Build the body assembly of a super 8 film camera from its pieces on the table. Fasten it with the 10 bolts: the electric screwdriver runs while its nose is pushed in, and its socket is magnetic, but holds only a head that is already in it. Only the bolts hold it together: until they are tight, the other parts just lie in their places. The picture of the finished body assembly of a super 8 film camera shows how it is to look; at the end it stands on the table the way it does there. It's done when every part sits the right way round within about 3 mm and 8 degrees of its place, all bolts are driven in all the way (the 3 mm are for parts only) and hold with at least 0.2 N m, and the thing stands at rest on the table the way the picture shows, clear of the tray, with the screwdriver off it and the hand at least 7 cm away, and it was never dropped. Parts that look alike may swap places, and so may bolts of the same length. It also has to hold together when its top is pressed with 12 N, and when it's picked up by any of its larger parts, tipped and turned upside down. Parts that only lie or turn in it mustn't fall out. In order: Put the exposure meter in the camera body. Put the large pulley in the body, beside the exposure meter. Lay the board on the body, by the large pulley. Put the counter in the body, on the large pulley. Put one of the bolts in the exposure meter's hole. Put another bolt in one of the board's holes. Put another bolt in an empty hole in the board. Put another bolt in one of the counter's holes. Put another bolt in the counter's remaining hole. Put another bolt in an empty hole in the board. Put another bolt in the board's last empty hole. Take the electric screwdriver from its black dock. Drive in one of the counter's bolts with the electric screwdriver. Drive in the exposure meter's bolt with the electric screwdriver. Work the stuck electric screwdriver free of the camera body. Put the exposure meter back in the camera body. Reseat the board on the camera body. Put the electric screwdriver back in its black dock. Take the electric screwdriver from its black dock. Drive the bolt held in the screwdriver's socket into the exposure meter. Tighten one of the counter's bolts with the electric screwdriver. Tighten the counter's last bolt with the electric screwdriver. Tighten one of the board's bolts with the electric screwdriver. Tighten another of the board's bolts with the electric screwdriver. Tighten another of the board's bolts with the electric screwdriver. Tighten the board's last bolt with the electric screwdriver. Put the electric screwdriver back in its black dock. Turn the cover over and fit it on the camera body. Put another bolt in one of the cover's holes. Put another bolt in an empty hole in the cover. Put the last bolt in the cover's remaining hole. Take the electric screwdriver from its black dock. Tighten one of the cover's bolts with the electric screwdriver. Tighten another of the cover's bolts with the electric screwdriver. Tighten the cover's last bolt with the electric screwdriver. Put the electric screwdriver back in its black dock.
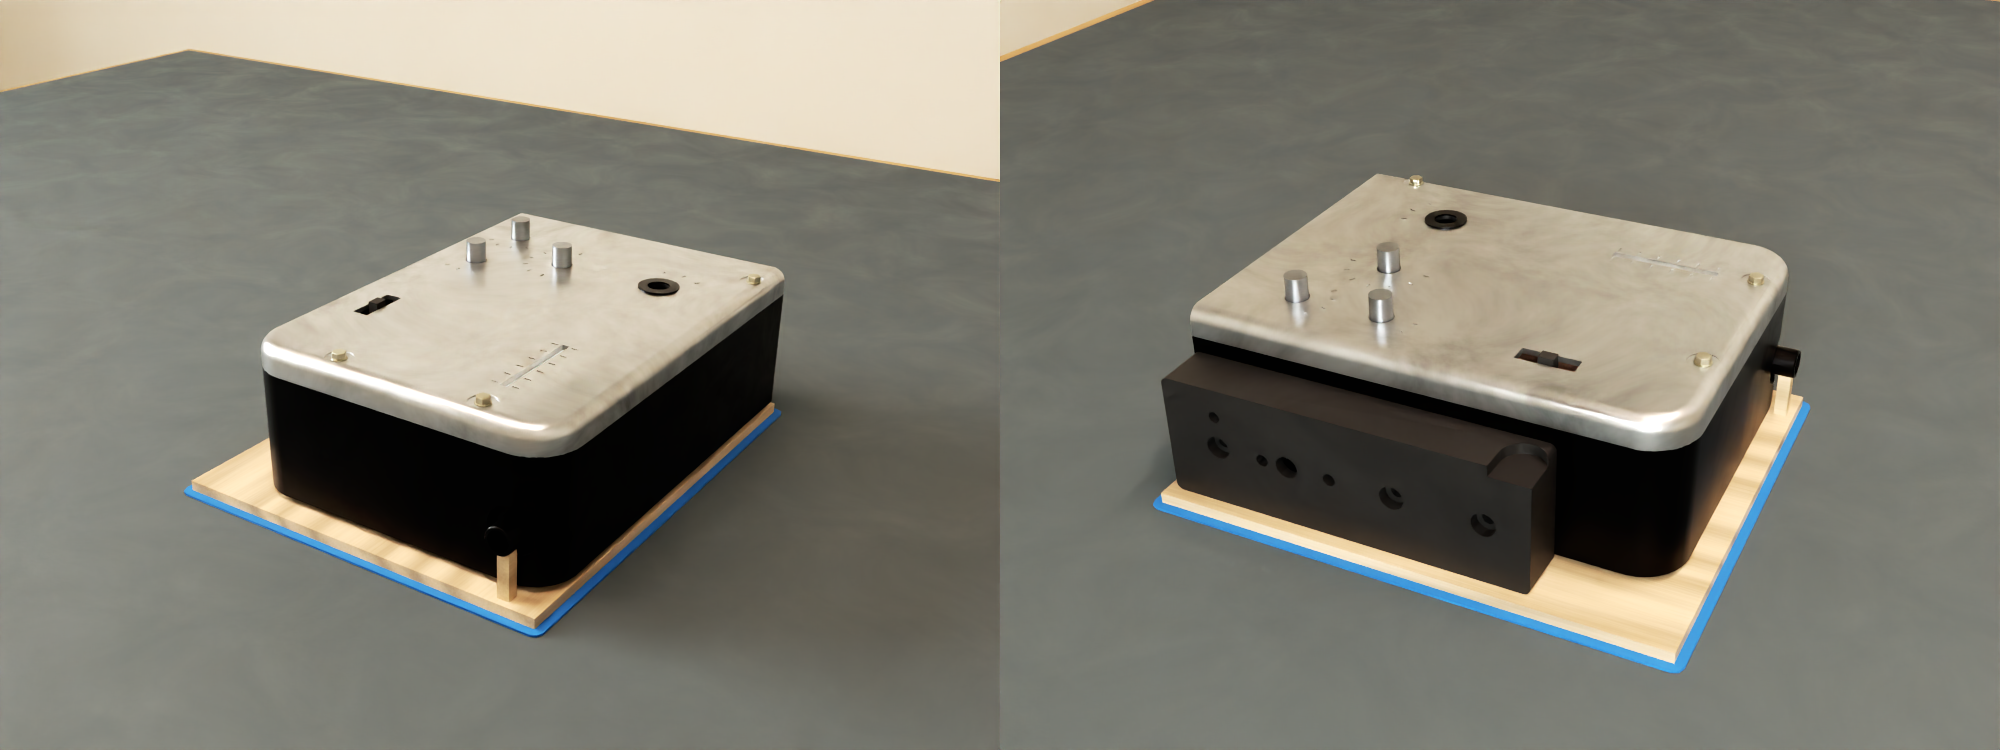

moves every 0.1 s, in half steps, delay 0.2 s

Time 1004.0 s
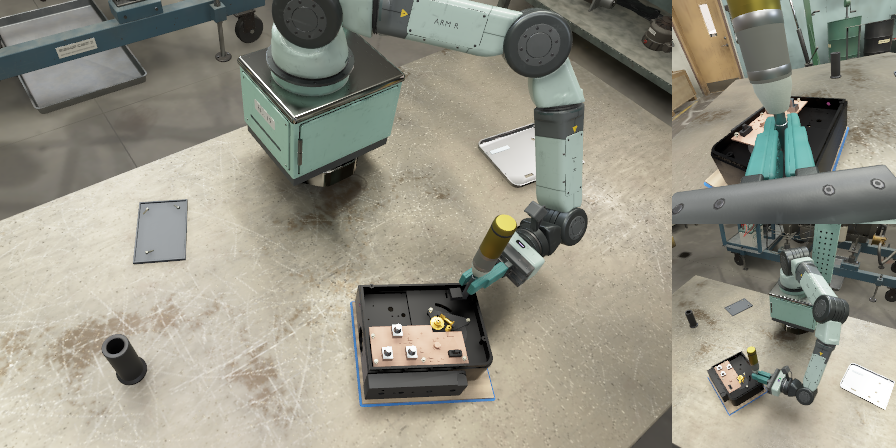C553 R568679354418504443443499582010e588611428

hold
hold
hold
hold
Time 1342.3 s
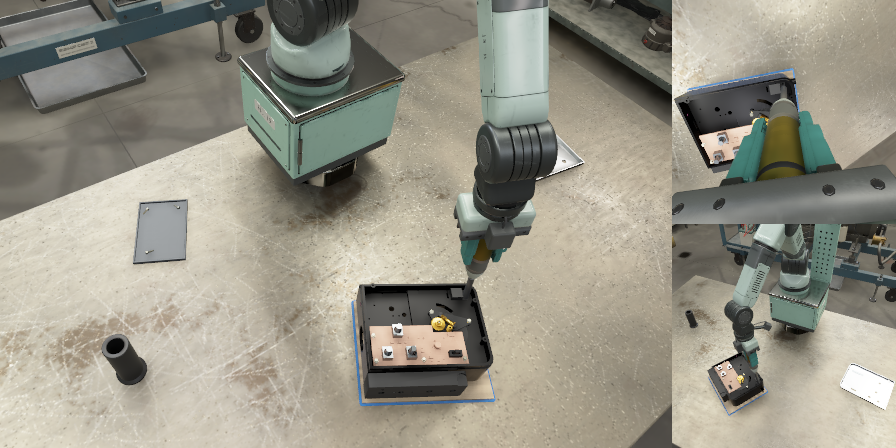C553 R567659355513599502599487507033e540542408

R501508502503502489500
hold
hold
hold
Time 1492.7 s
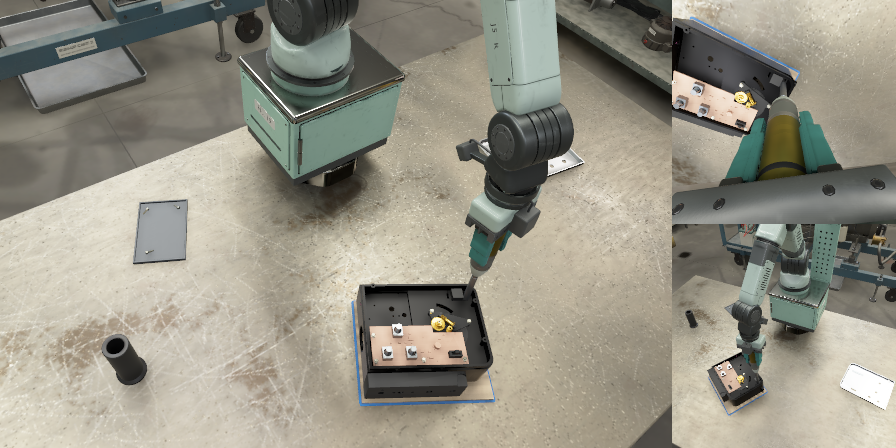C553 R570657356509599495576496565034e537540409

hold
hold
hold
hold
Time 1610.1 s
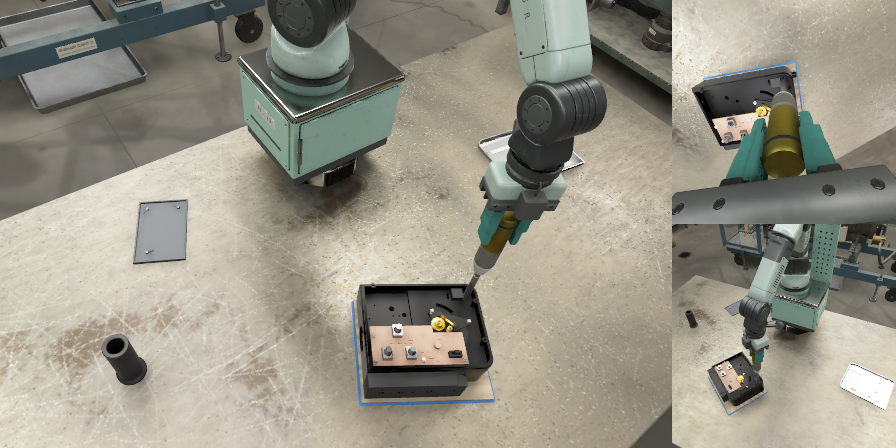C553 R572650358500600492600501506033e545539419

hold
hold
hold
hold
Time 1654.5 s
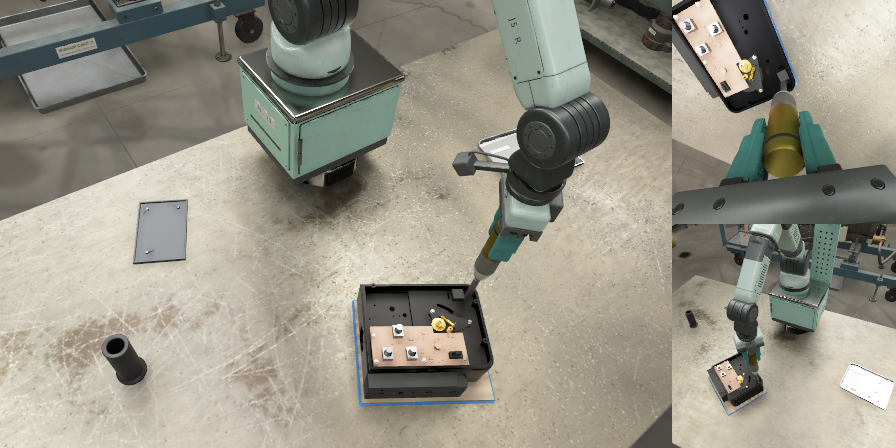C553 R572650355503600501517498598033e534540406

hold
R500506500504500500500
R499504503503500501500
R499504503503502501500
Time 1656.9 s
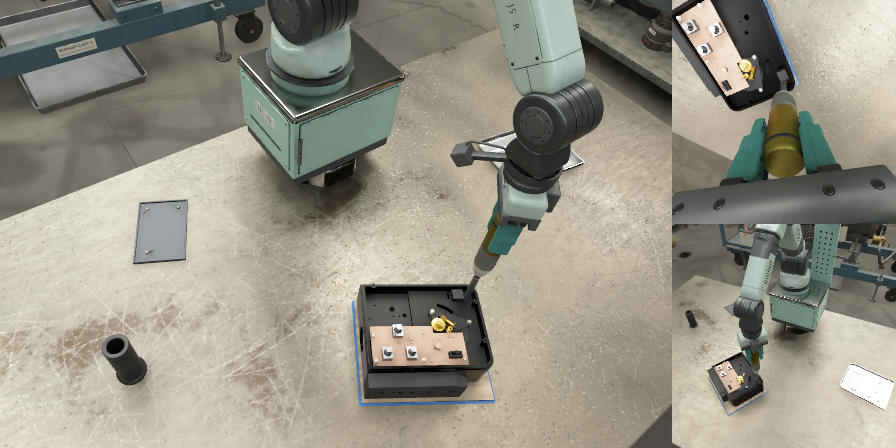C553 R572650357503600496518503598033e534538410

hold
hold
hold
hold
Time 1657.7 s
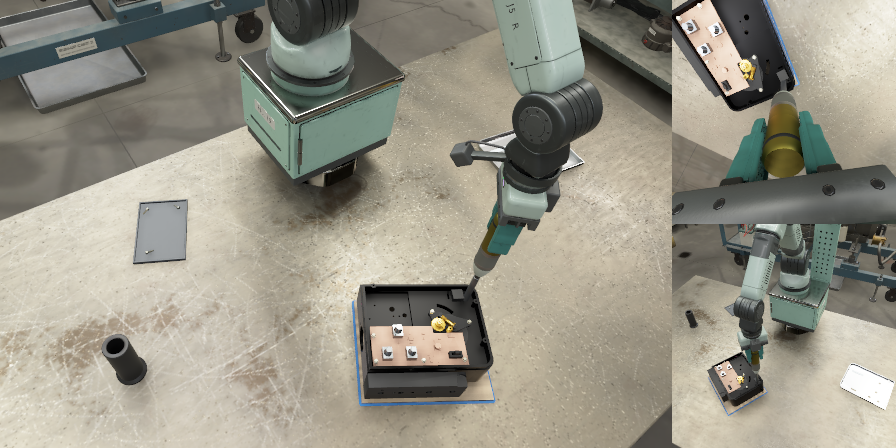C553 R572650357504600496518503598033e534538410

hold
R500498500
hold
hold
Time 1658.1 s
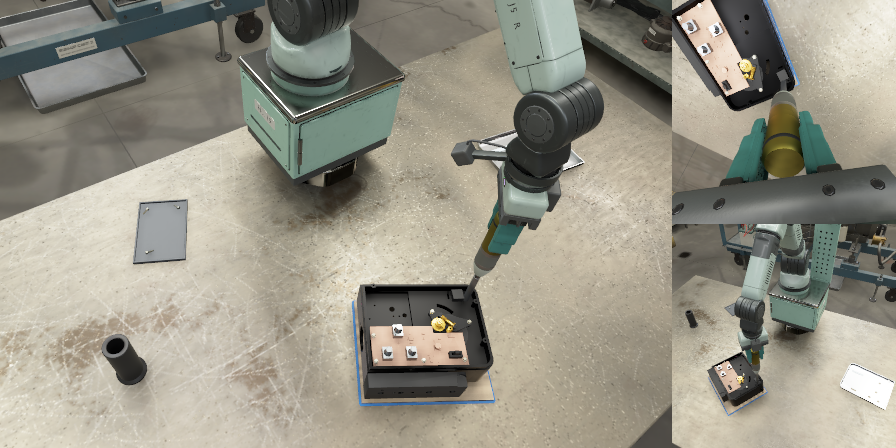C553 R572650357503600495518504598033e534538410

hold
hold
hold
hold
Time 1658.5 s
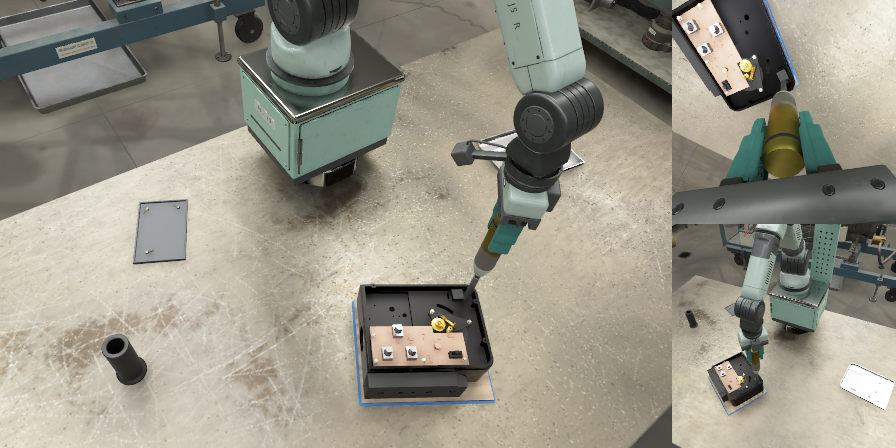C553 R572650357503600495518504598033e534538410

hold
hold
hold
hold
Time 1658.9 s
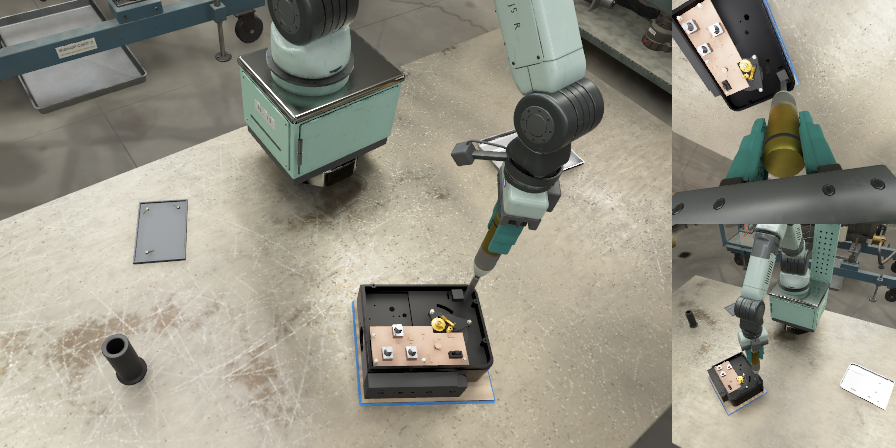C553 R572650357503600496518504598033e534538410

R498500501501500502500
R499500503
R499500503498500501500
hold
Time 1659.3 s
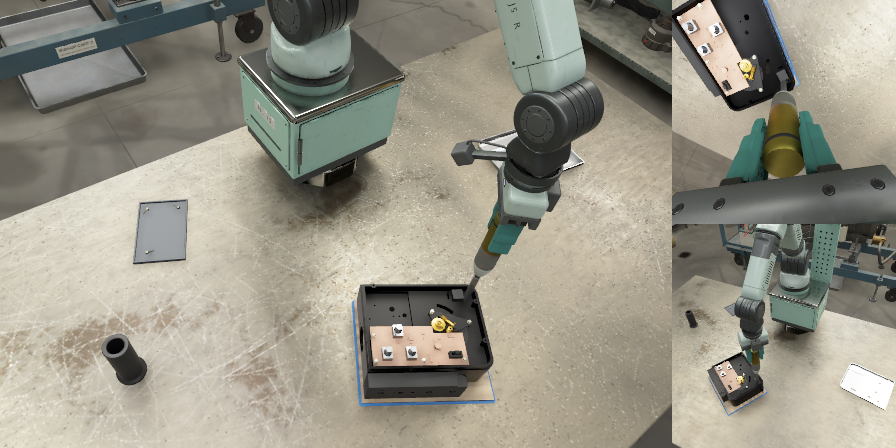C553 R572650357503600495518504598033e534538410

hold
hold
hold
hold
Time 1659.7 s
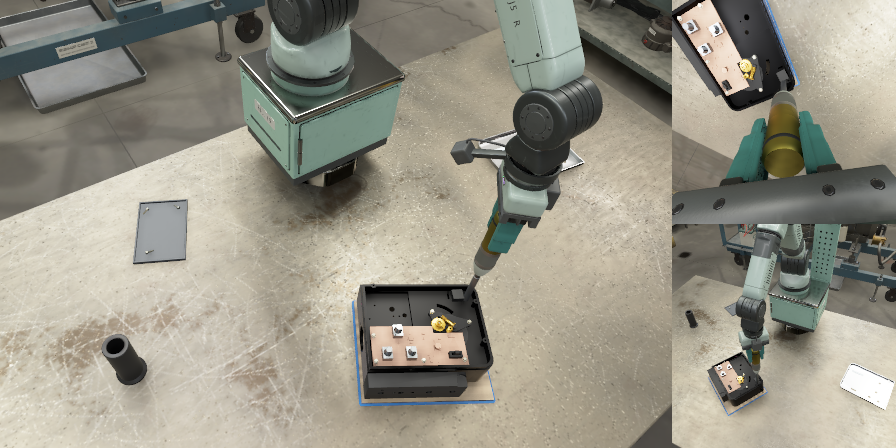C553 R572650358503600494518505598033e534538411

hold
hold
hold
hold
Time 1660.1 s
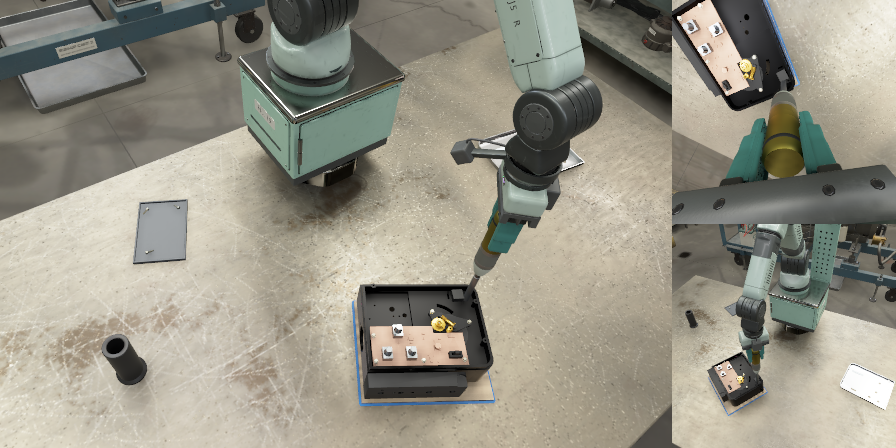C553 R572650358503600494518505598033e534537411

hold
hold
hold
hold
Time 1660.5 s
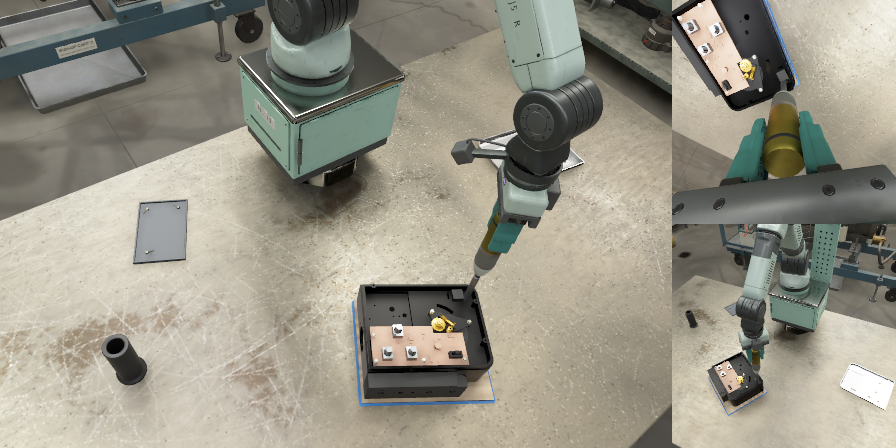C553 R572650358503600495518505598033e534538411

hold
hold
hold
hold
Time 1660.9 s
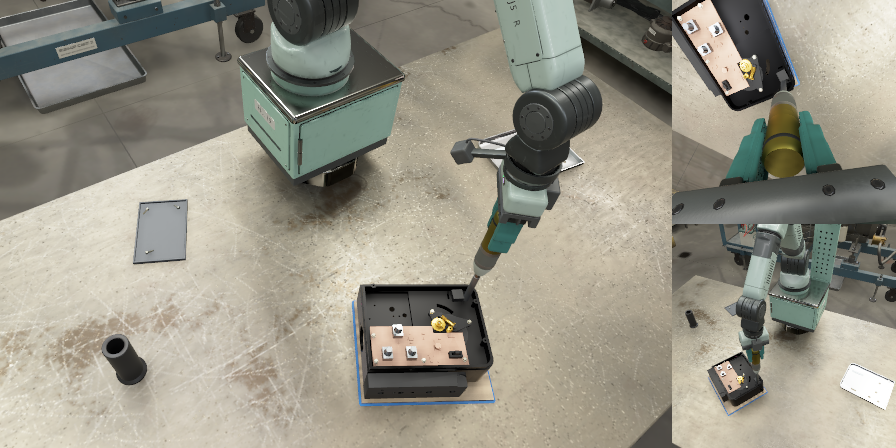C553 R572650358503600494518505598033e534537411

hold
hold
hold
hold
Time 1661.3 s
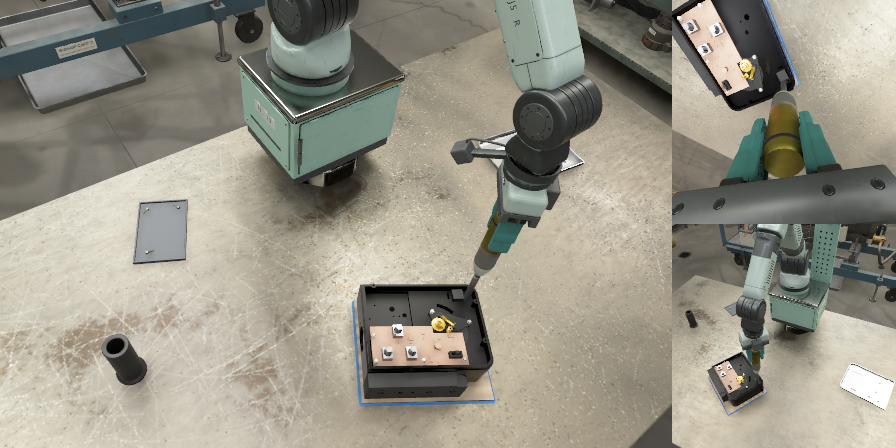C553 R572650358503600494518505598033e534537411

hold
hold
hold
hold
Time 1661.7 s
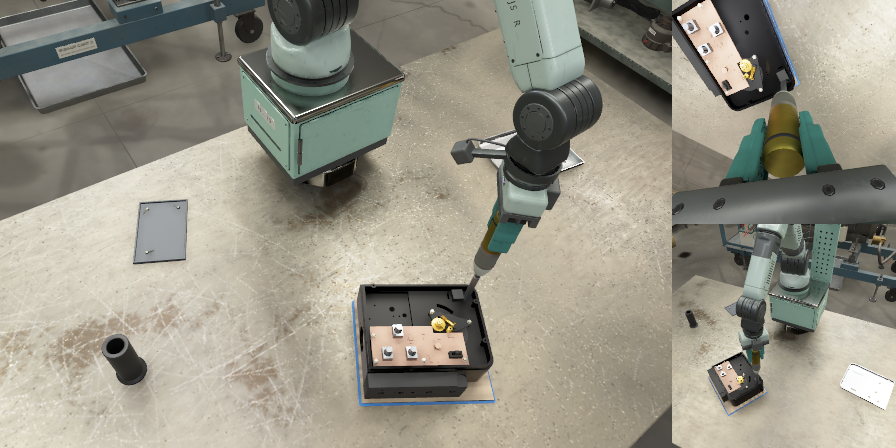C553 R572650358503600494518505598033e534537411

hold
hold
hold
hold
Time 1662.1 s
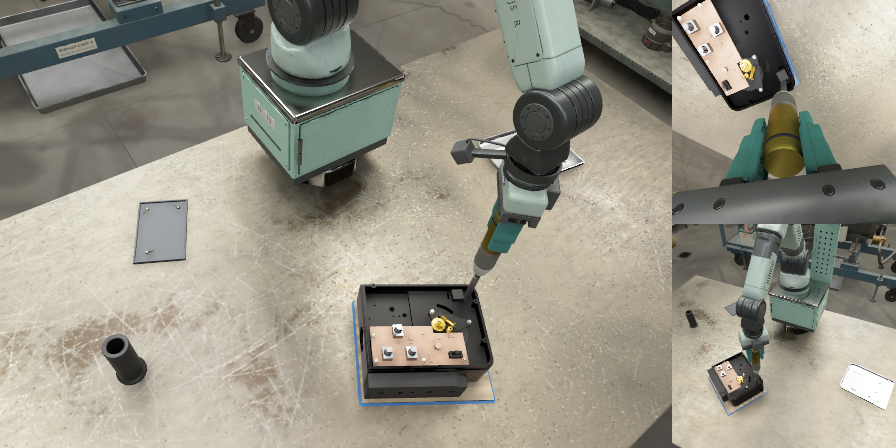C553 R572650358503600494518505598033e534538411

hold
hold
hold
hold
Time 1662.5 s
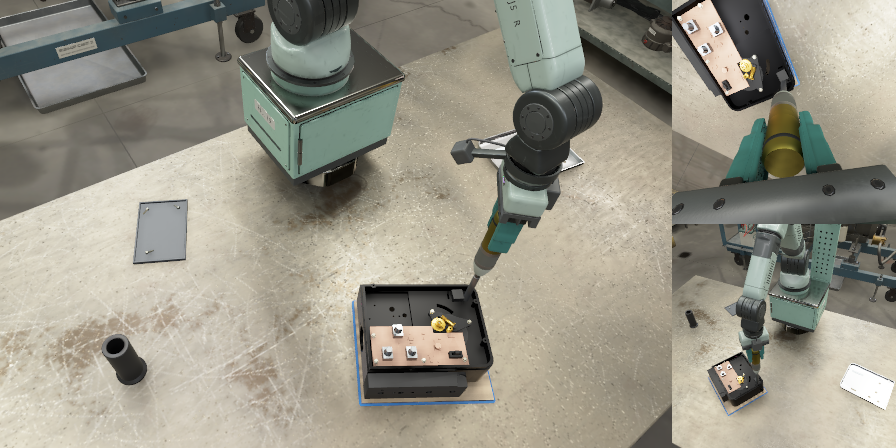C553 R572650358503600494518505598033e534537411

hold
hold
hold
hold
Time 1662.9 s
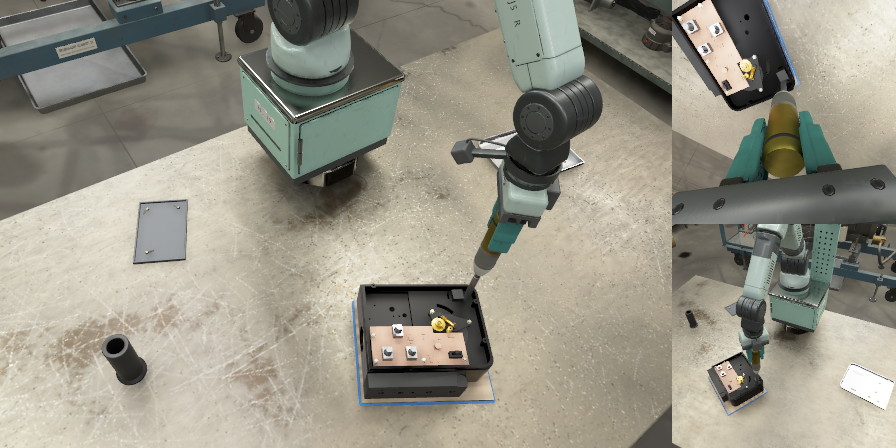C553 R572650358503600494518505598033e534537411

hold
hold
hold
hold
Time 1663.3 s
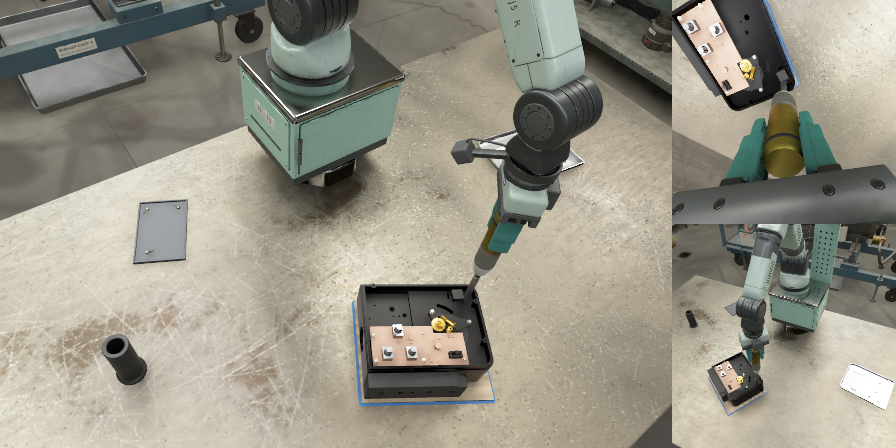C553 R572650358503600494518505598033e534537411

hold
hold
hold
hold
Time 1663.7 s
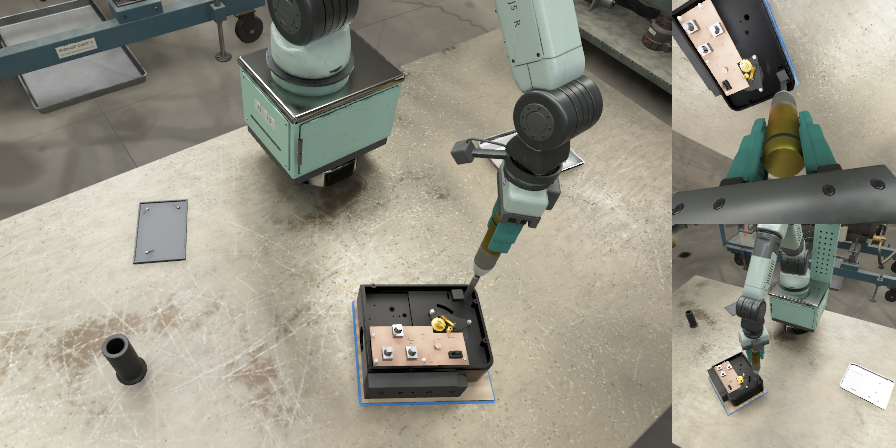C553 R572650358503600494518505598033e534538411

hold
hold
hold
hold
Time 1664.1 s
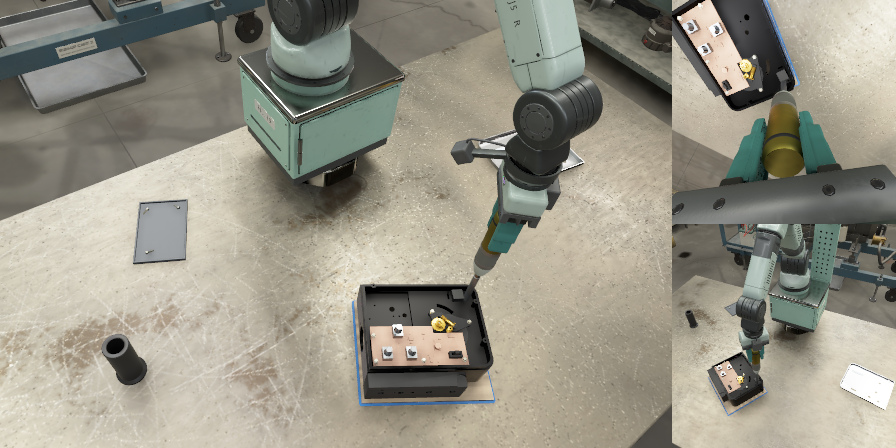C553 R572650358503600494518505598033e534538411

hold
hold
hold
hold
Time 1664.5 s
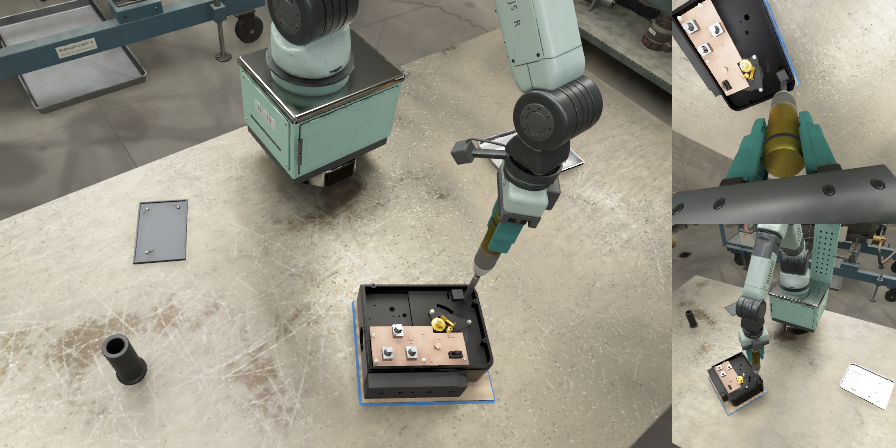C553 R572650358503600494518505598033e534537411

hold
hold
hold
hold
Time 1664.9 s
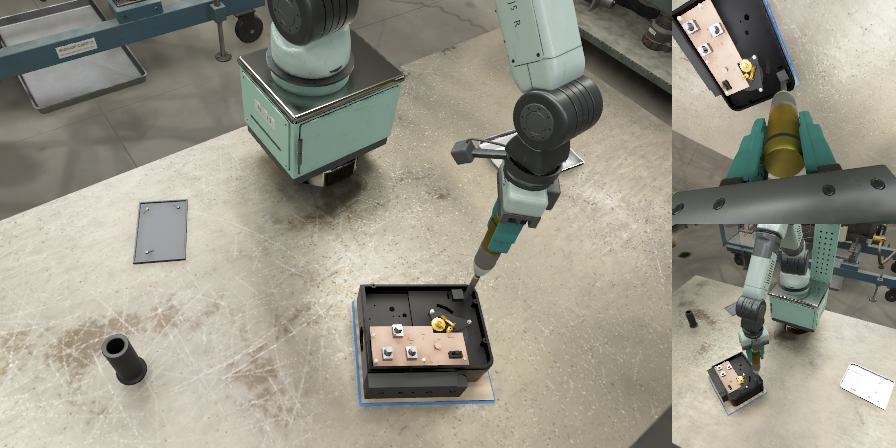C553 R572650358503600494518505598033e534537411

hold
hold
hold
hold
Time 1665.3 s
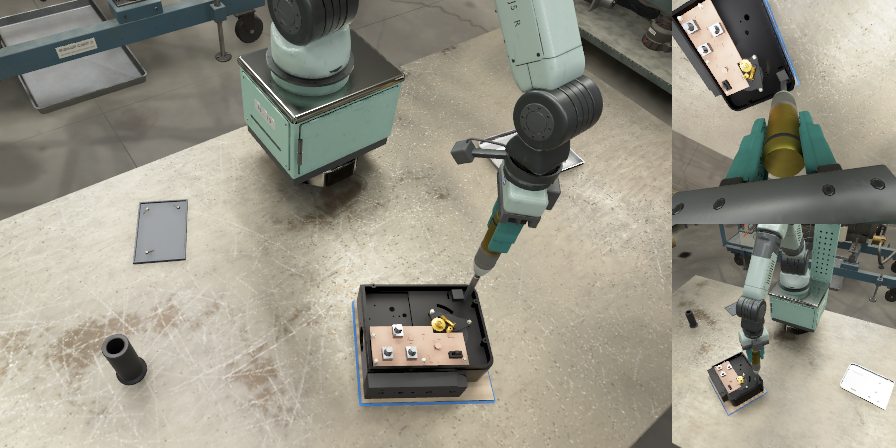C553 R572650358503600494518505598033e534538411

hold
hold
hold
hold
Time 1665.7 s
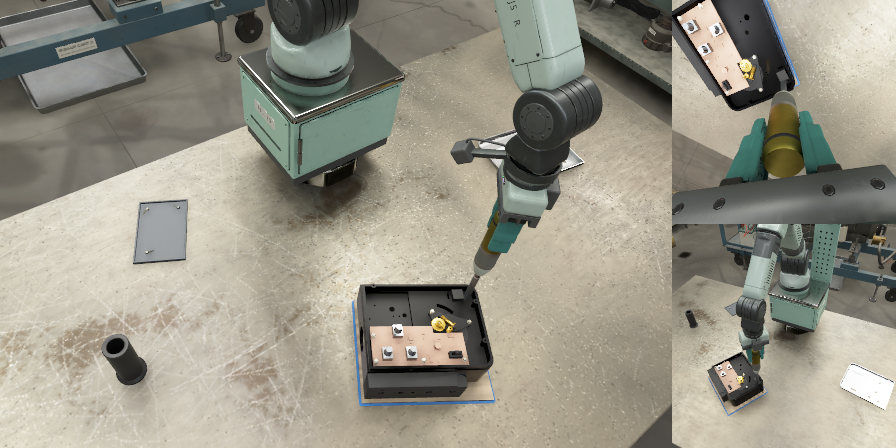C553 R572650358503600494518505598033e534537411

hold
hold
hold
hold
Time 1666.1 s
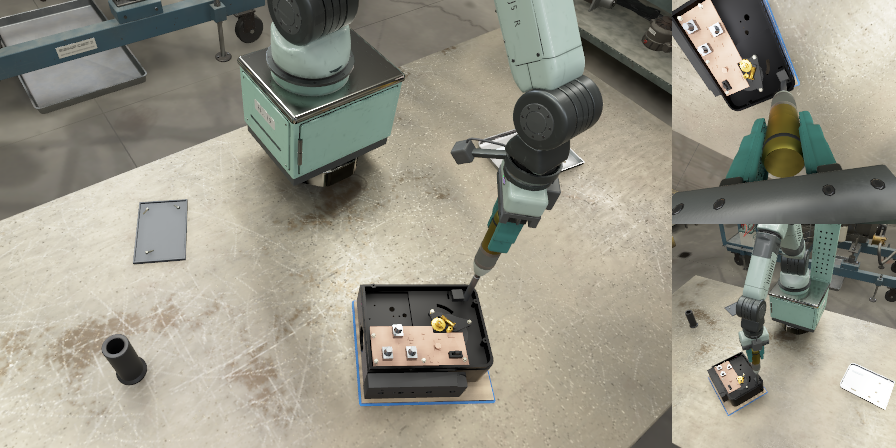C553 R572650358503600494518505598033e534538411

hold
hold
hold
hold
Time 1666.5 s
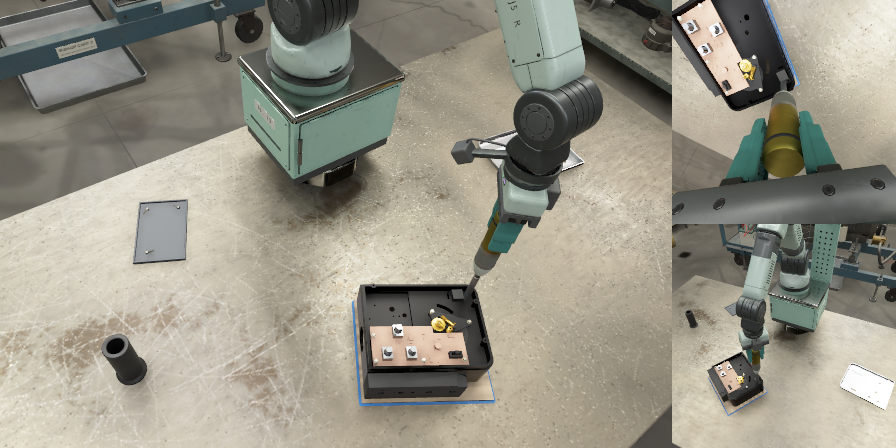C553 R572650358503600495518505598033e534538410

hold
hold
hold
hold
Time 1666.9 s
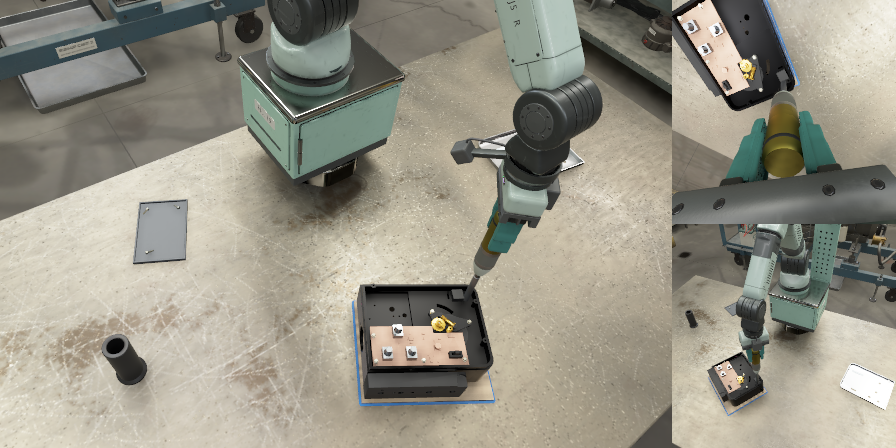C553 R572650358503600494518505598033e534537411

hold
hold
hold
hold
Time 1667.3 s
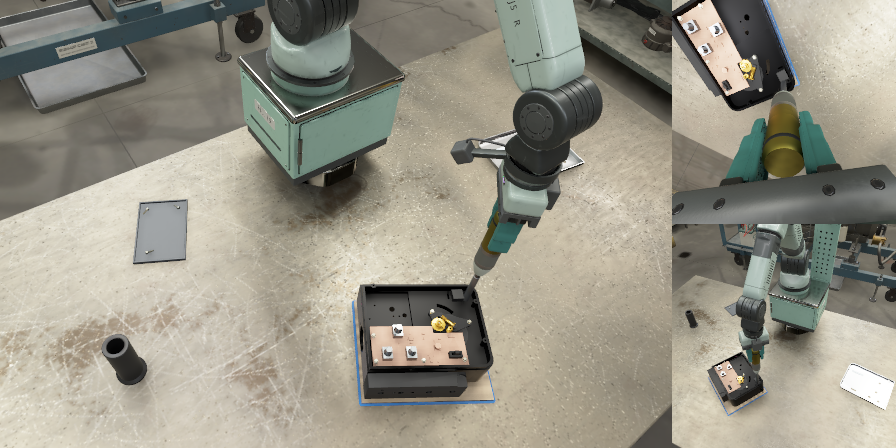C553 R572650358503600494518505598033e534537411

hold
hold
hold
hold
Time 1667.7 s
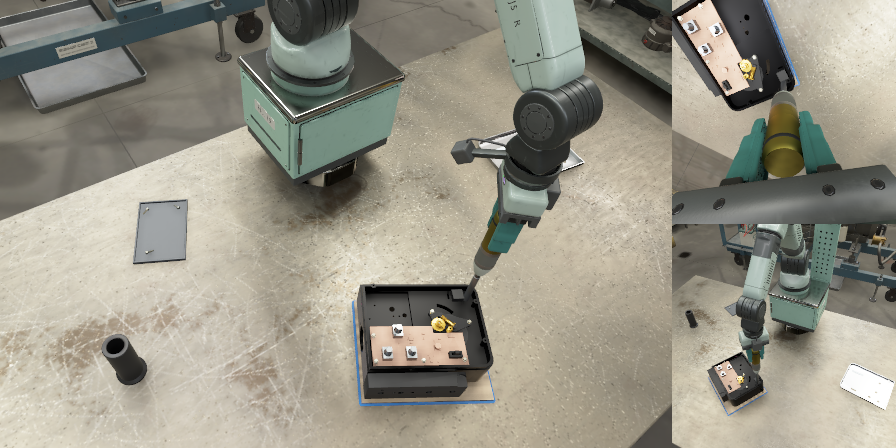C553 R572650358503600494518505598033e534538411

hold
hold
hold
hold
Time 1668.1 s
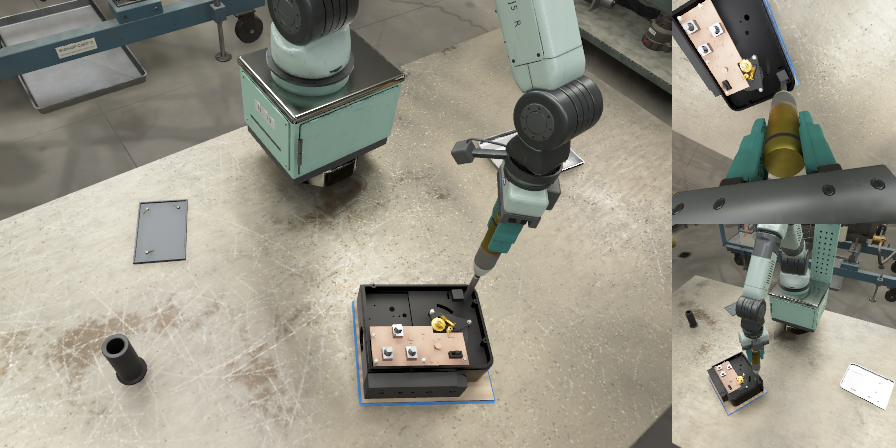C553 R572650358503600494518505598033e534538411

hold
hold
hold
hold
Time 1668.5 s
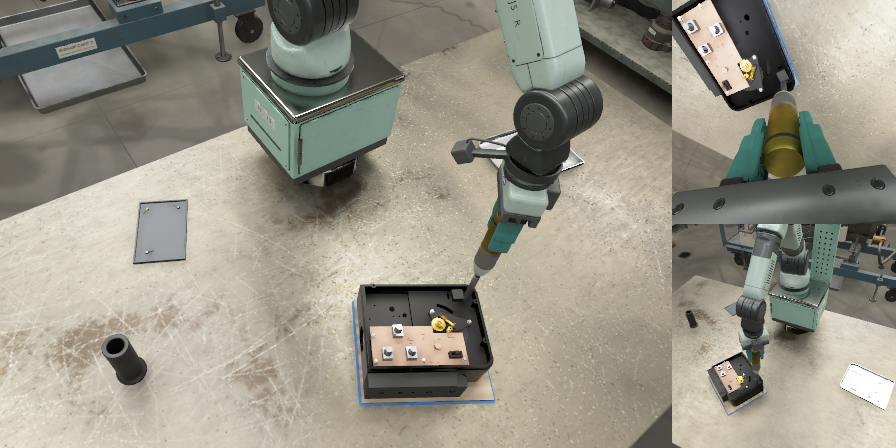C553 R572650358503600494518505598033e534537411

hold
hold
hold
hold
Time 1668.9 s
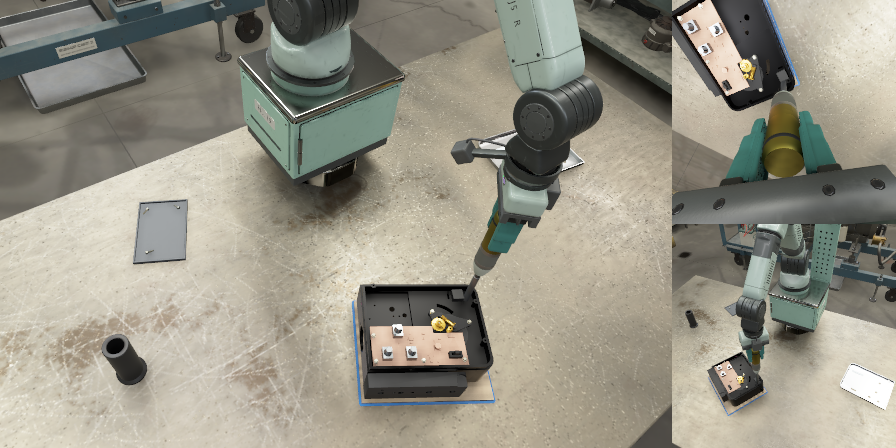C553 R572650358503600494518505598033e534537411

hold
hold
hold
hold
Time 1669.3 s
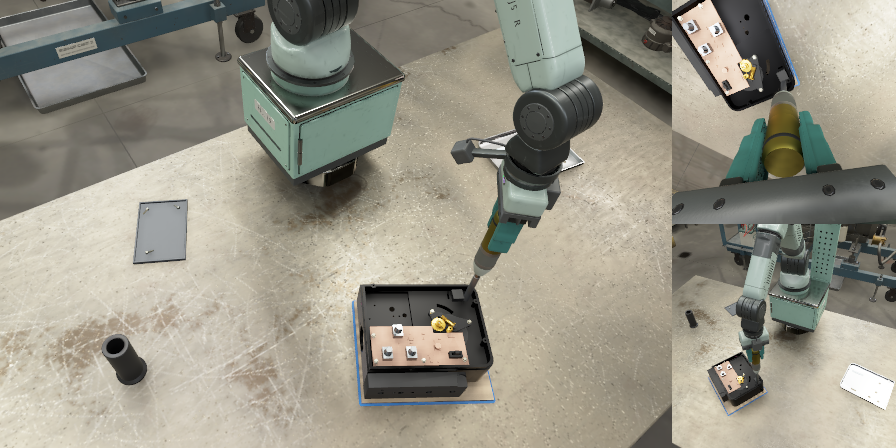C553 R572650358503600494518505598033e534537411

hold
hold
hold
hold
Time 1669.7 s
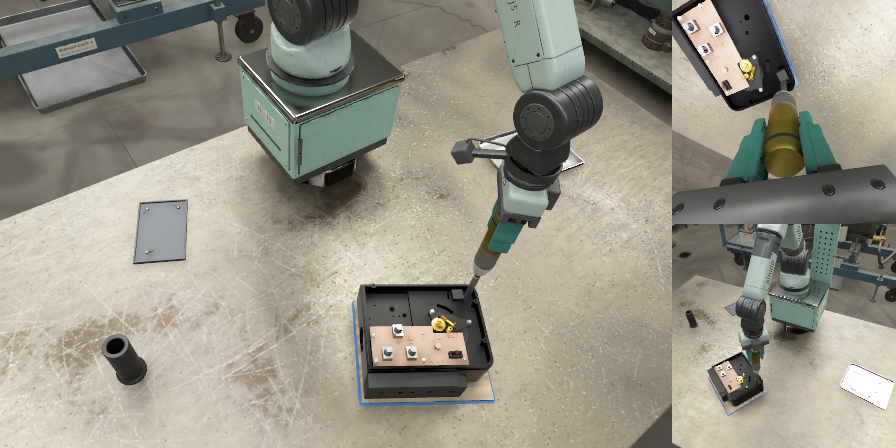C553 R572650358503600494518505598033e534537411

hold
hold
R501502502499500503500
R505502504498500504500
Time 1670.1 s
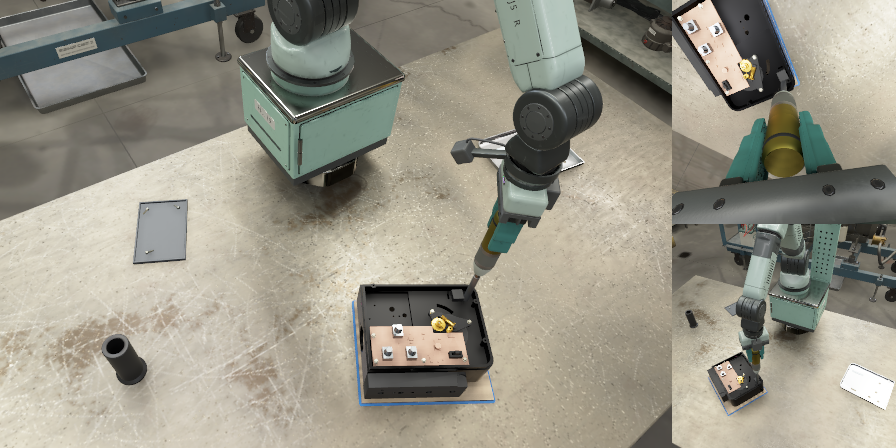C553 R572650358503600494518505598033e534537411

R505502504497500507500
R503502505
R502502503498500504500
hold
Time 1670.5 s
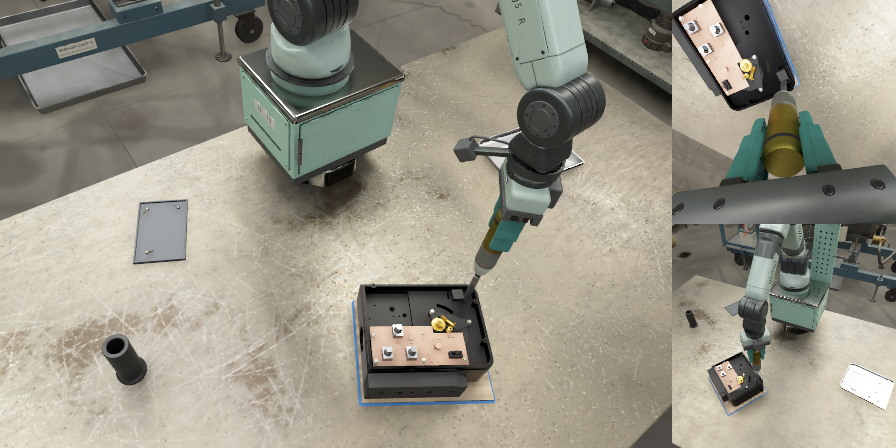C553 R573650358501600493518507598033e536538412

R501506502
R500510500
R500512500
R501512502
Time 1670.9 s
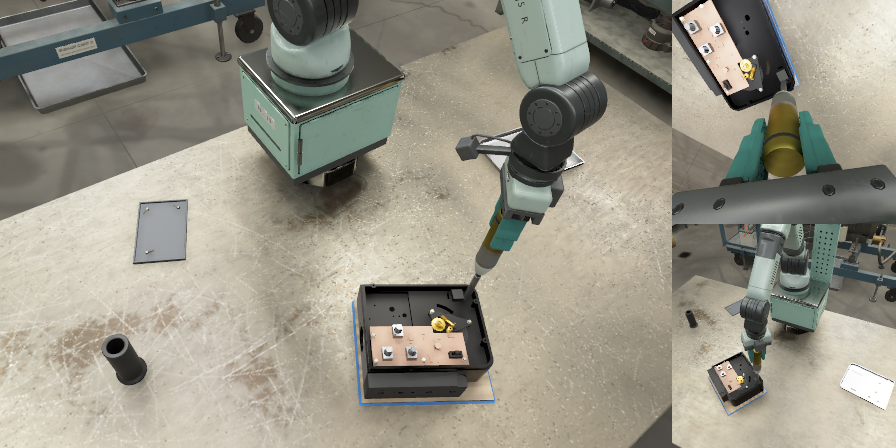C553 R573650359501600492518507598033e536538412

R501510502
R501510502
hold
hold
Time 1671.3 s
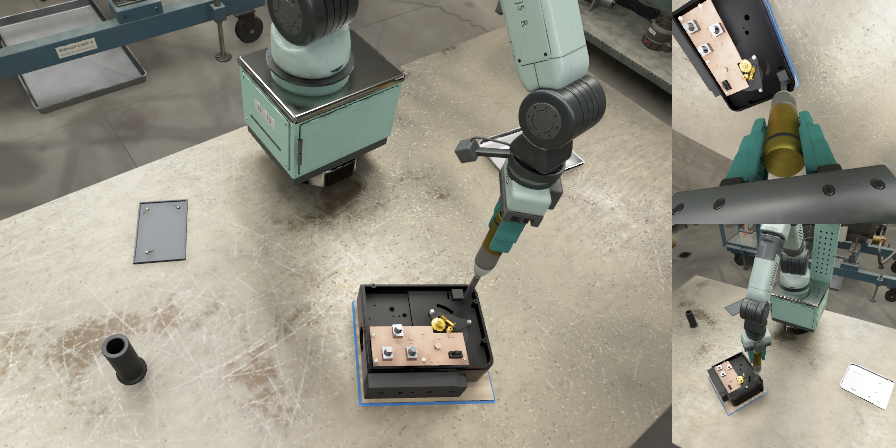C553 R573651358501600493518507598033e536538412

hold
hold
hold
hold
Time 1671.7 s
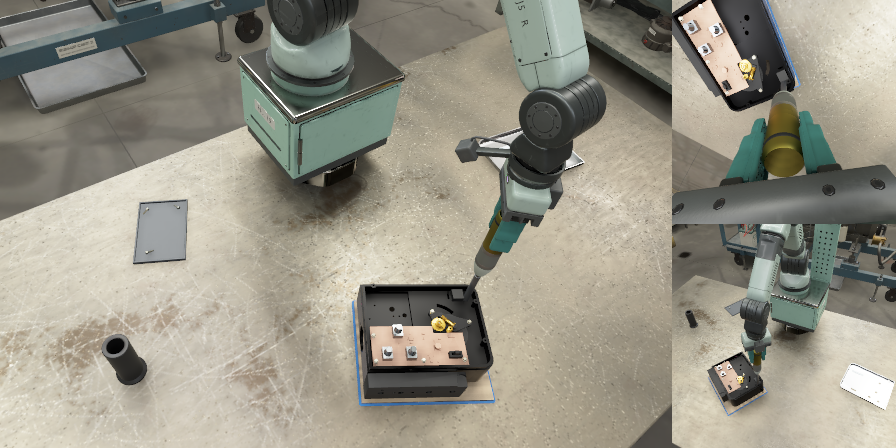C553 R573651358500600493518507598033e536538412

hold
hold
hold
hold
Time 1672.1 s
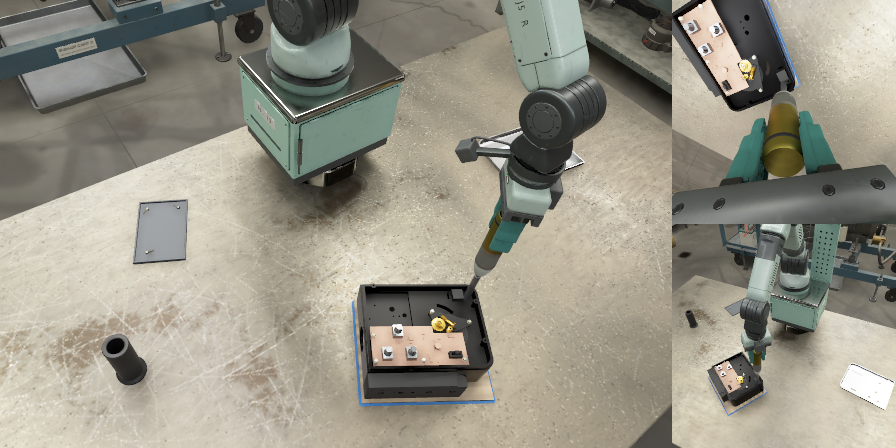C553 R573651358500600493518507598033e536538412

R501506502
R499502503
R499498503
R499496503
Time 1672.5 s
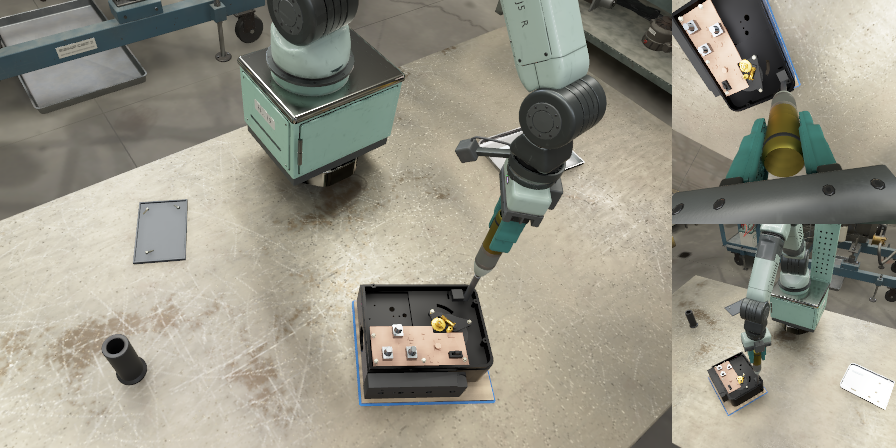C553 R573650358500600493518507598033e536538412

R499498503
R502500503498500501500
R501502502
R501508502
